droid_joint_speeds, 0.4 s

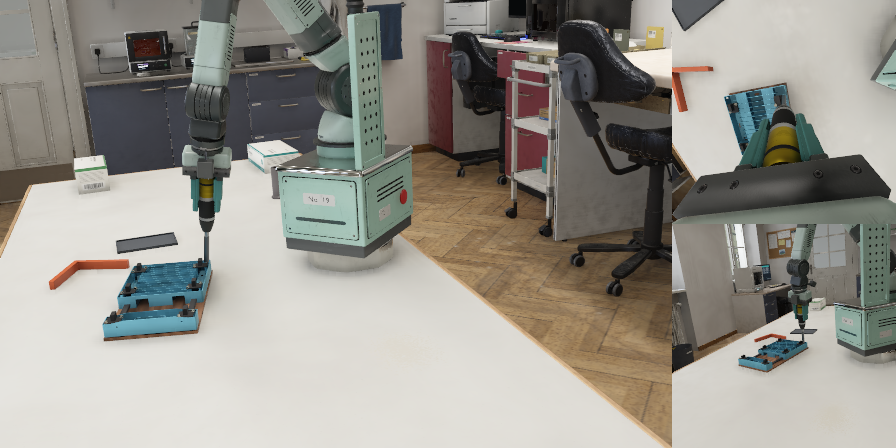R joints -50 27 11 137 -52 22 -13, 205 235 934, 20 -7 -98, -83 -54 -14, 34. Camera -783 1411 1347, 48 -83 -30, -87 -48 -6

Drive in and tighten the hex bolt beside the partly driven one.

[0.77, 0.05, 0.45, -0.11, 0.48, 0.00, -0.85, 1.00]
